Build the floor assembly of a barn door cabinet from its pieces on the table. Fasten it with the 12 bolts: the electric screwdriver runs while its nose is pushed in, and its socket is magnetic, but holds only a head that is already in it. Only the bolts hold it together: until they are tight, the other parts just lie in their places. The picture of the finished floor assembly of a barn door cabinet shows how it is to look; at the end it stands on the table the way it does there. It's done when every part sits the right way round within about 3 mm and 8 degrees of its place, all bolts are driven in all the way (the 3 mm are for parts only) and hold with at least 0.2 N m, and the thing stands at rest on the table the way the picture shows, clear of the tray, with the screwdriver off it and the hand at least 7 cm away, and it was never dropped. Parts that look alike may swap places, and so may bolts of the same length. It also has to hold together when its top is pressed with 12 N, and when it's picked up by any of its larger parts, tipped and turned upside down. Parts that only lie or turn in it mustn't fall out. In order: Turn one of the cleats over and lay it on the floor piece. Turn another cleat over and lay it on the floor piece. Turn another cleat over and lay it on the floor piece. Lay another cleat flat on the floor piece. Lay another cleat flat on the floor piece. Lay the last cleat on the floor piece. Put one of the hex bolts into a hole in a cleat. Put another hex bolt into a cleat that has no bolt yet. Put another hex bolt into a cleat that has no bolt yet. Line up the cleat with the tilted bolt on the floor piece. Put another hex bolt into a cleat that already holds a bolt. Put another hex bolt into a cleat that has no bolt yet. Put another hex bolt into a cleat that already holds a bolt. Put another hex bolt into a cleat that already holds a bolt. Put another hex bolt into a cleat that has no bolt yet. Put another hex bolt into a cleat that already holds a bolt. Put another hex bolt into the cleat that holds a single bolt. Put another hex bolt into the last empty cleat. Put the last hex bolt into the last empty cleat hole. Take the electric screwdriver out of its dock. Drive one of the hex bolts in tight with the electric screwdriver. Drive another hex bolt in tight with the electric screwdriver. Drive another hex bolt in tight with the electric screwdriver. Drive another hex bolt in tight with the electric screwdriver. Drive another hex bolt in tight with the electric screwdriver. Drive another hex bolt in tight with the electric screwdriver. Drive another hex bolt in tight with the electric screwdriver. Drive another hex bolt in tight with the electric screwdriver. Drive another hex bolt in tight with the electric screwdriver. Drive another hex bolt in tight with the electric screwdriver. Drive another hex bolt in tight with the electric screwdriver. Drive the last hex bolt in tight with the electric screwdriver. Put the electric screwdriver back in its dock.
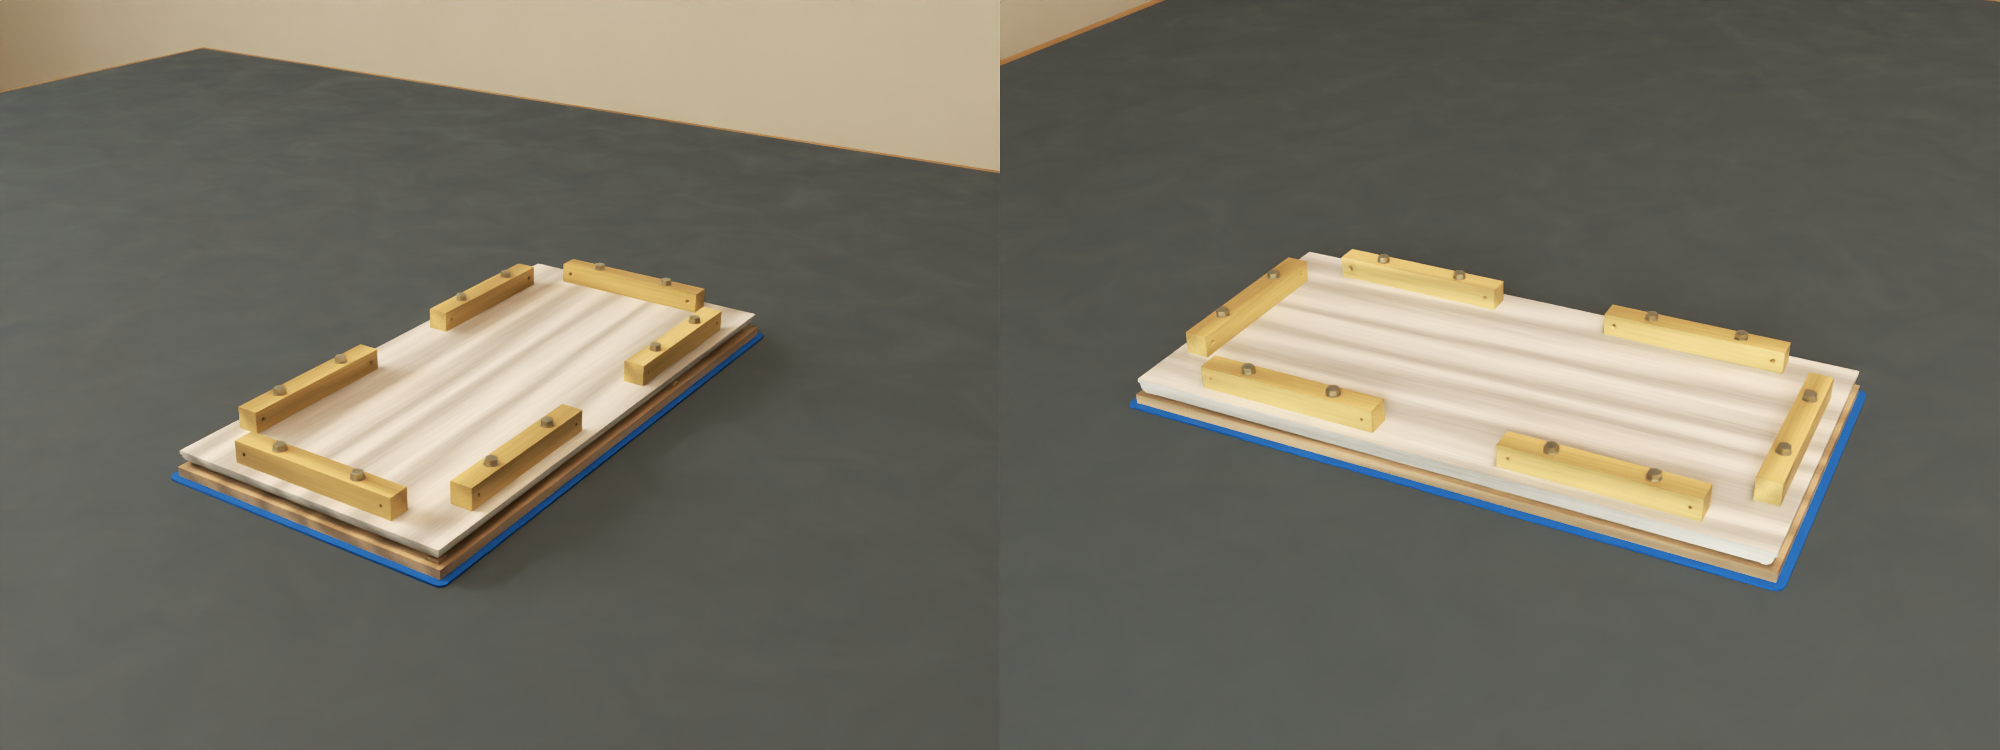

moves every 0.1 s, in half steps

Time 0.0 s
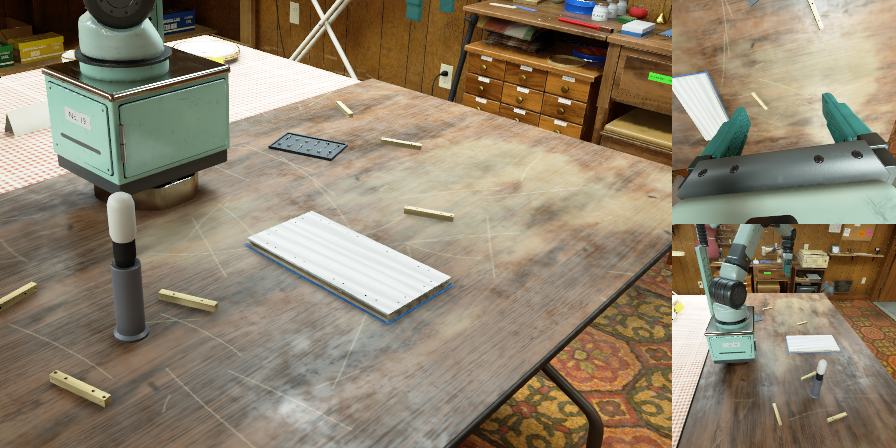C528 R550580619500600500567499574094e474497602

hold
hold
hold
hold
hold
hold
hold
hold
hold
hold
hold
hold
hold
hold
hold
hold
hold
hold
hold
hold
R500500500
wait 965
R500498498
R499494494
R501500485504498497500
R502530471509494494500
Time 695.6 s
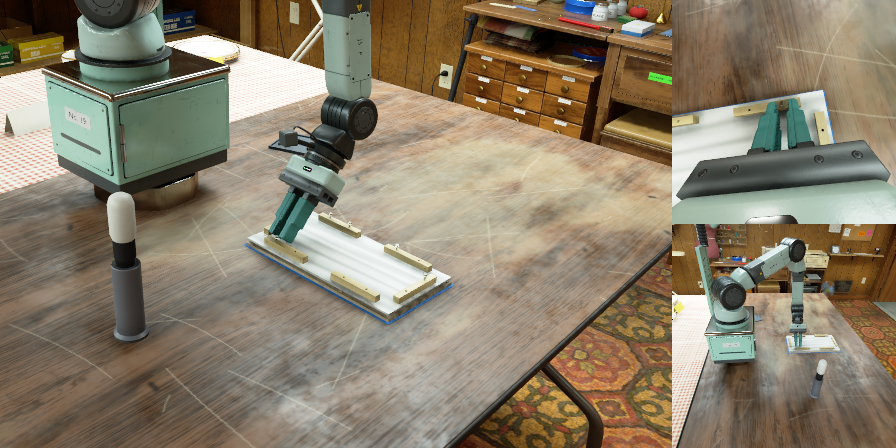C528 R486653537454575453428500570014e497529570

R507432513500498500500
R512424528500496498500
R523426553498496498500
R531440573498494498500
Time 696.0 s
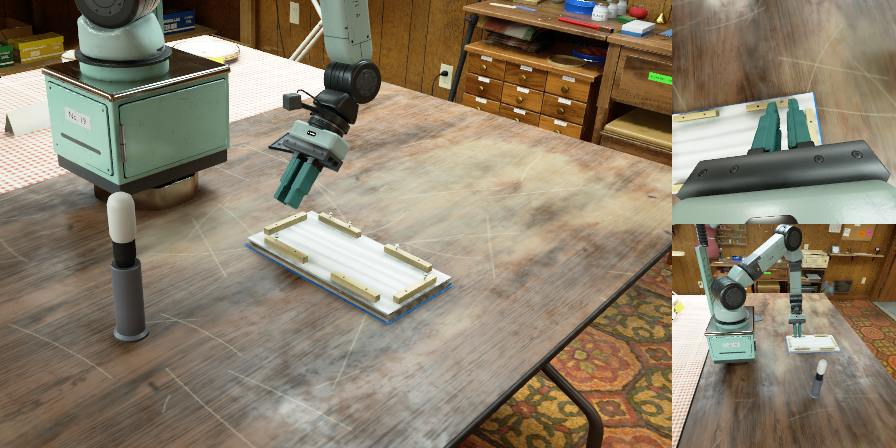C528 R488641541456576452427501568014e491516574

R537460595498494498500
R539476602498494498500
R542486608497494496500
R538492609499494496500
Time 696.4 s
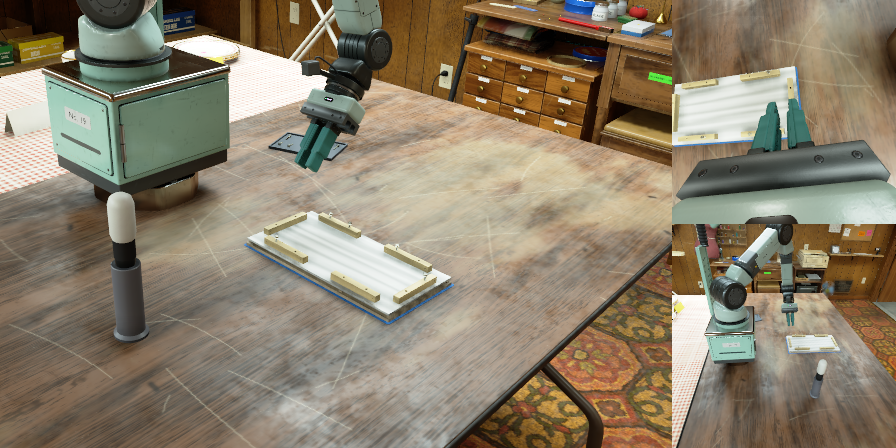C528 R496632563460575448424504564014e490513586

R534498610500494498500
R529500606498494498503
R531500608497494496500
R529500606
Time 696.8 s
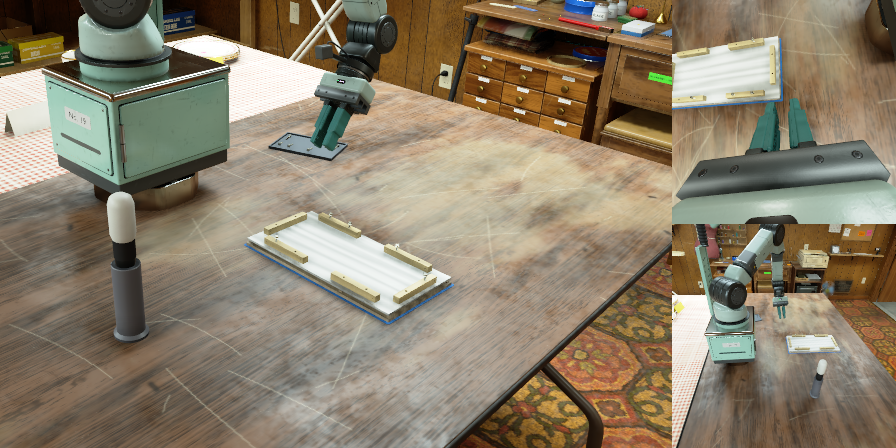C528 R503632586464575445421506561017e491516599

R528502611500494498494
R524506611498494498500
R519504608497494496500
R515502607497494496500
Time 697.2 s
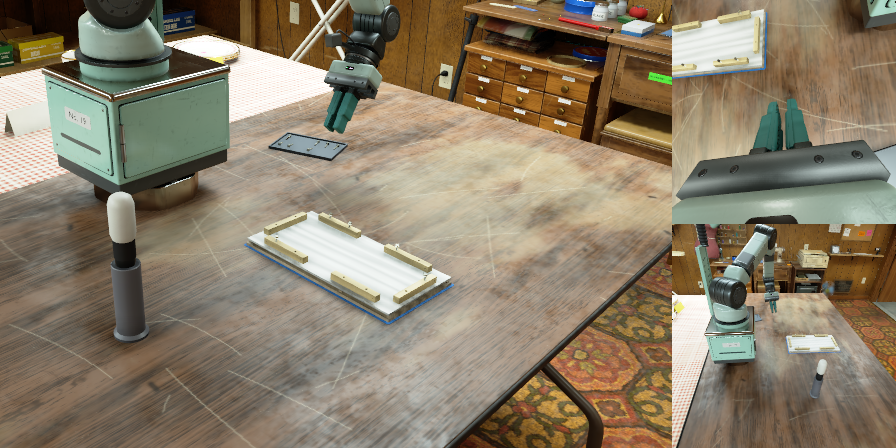C528 R508633606467575443419508558011e492521611

R511502610497494496500
R510504614498494498500
R509506617498494498500
R510510610497494496500
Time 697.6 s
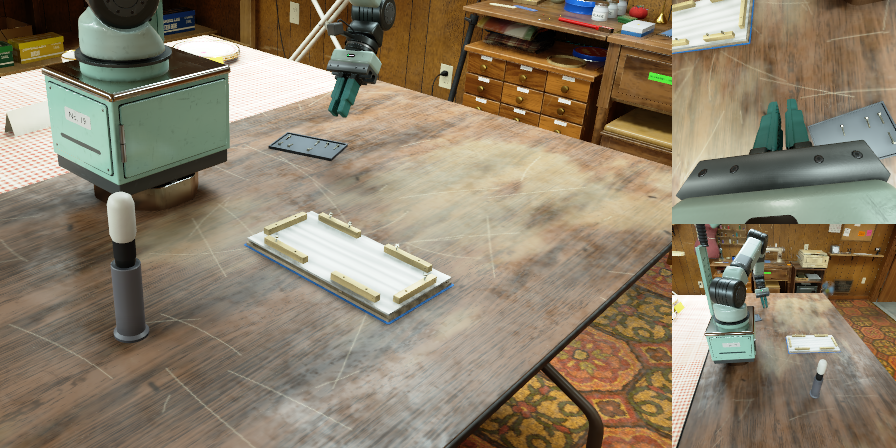C528 R510633632471574440417511554011e491529625

R509520608497494496500
R511534598498494498500
R512554583498494498500
R512570563497494496500
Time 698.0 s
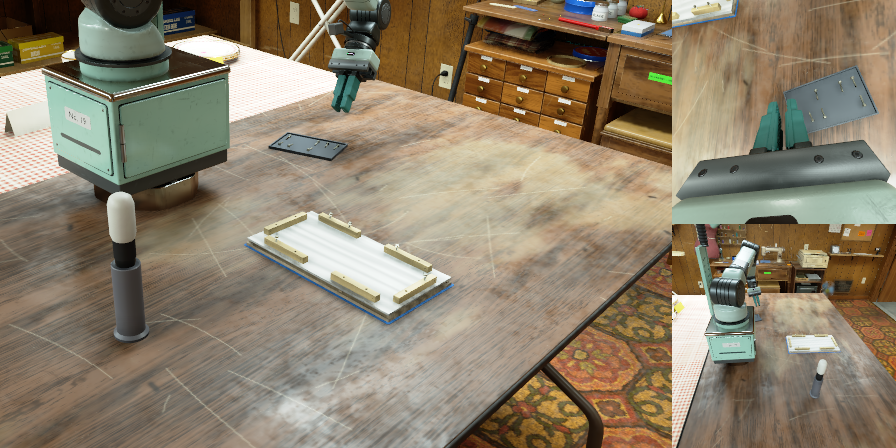C528 R512638651474574438415513551011e489545639

R507574537
R503566518500496498500
R504550507
R504532501
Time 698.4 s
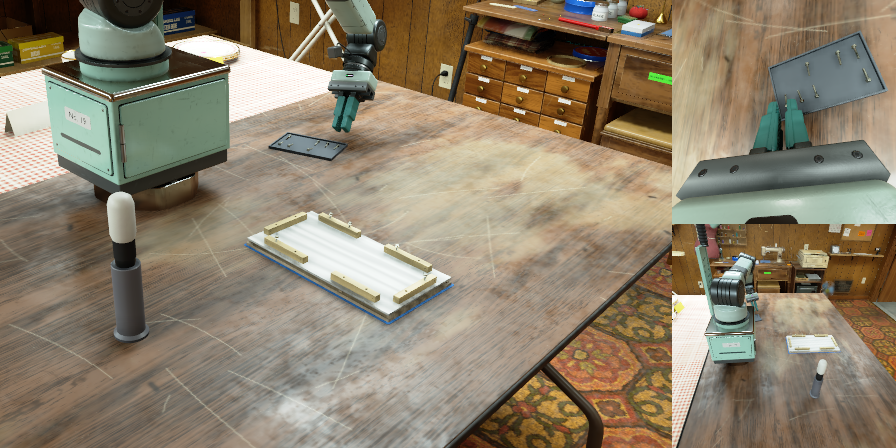C528 R513652658477573436413515548011e487560645

R502516500
hold
hold
hold
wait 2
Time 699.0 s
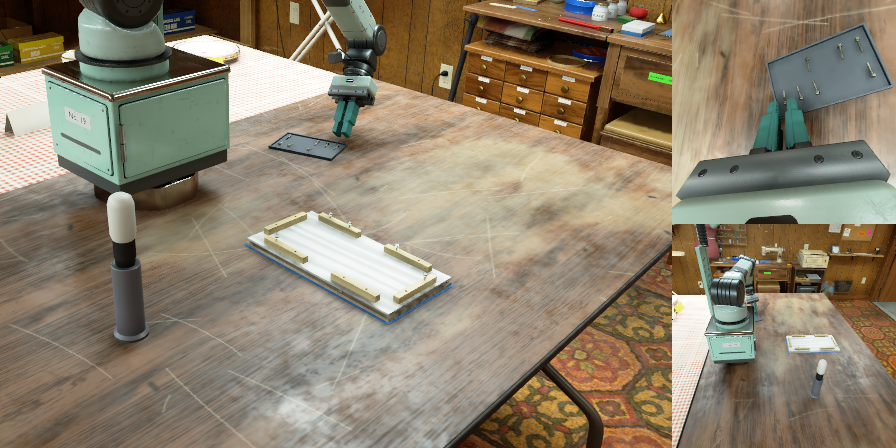C528 R513655658477573436413515548011e487561645

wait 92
R496500493
R488502482
R485506476
R485512474
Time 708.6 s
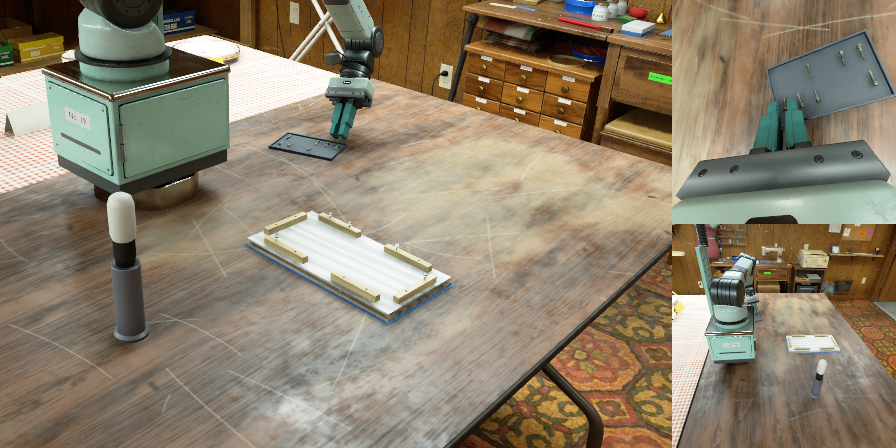C528 R512655656478573436413515548011e488558644

R491514484
R496514493
R500510498
hold
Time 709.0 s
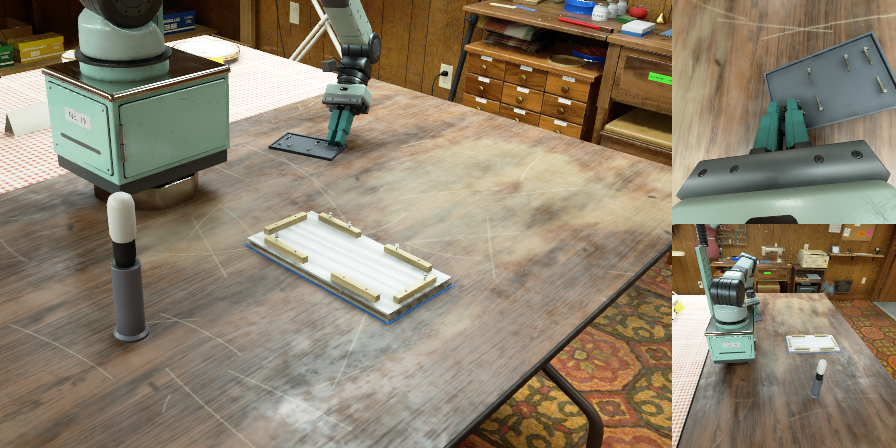C528 R510658653477573436413515548011e489558643

hold
R500502502500500500489
hold
hold
hold
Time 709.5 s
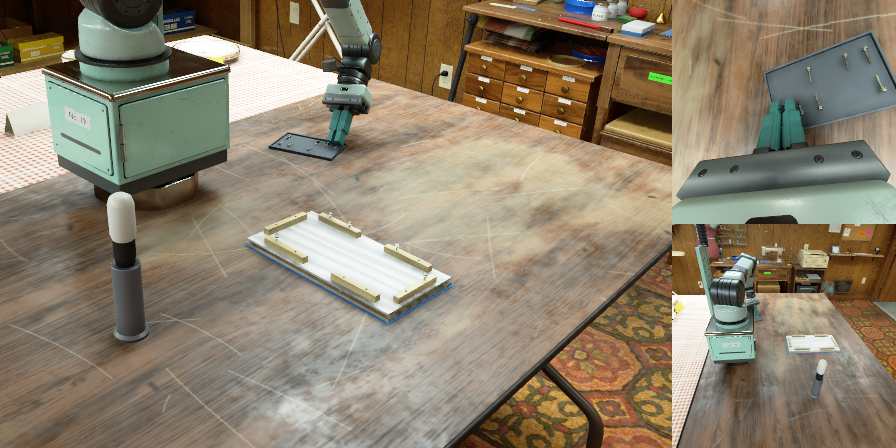C528 R510658653477573436413515548006e489559643

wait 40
R500498498
R502480498
R505458495502502500500
R506438491507508496500
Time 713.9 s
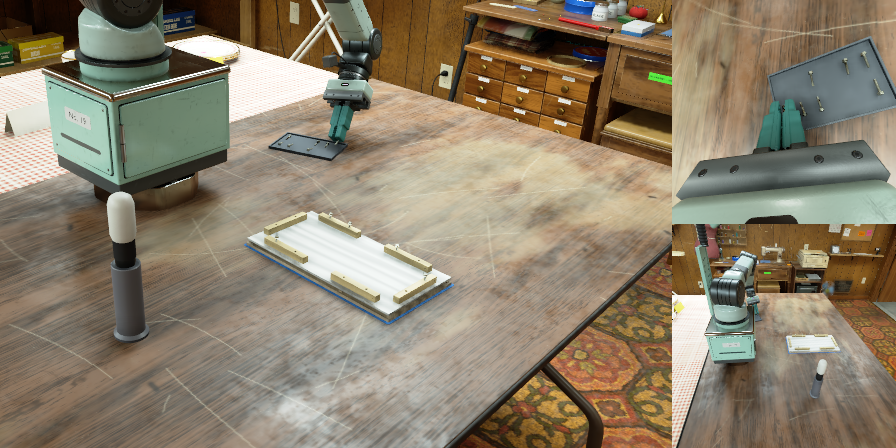C528 R511654653477574436414515548006e489555642

R504430481511514494500
R504426467516520491500e510400437
R504430450520526488500
R509444431520530486500
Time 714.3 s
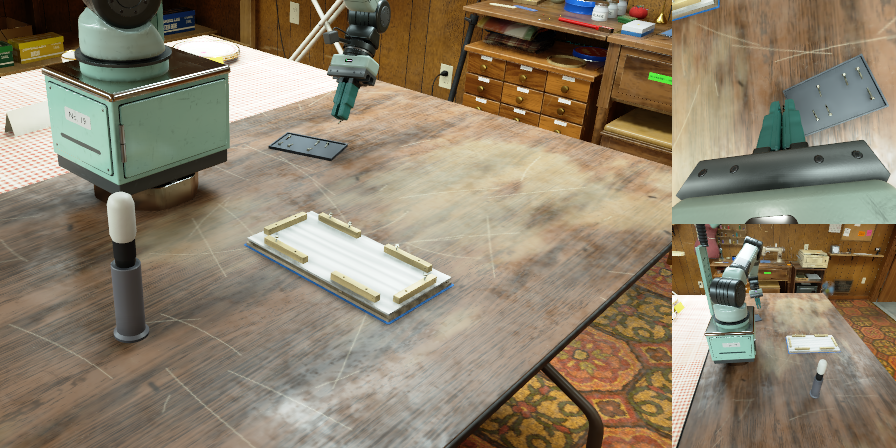C528 R512640646475582448422514561006e491535630

R514460416518532486500
R518478405516534487500
R521490398516534487500
R520500392513534485500
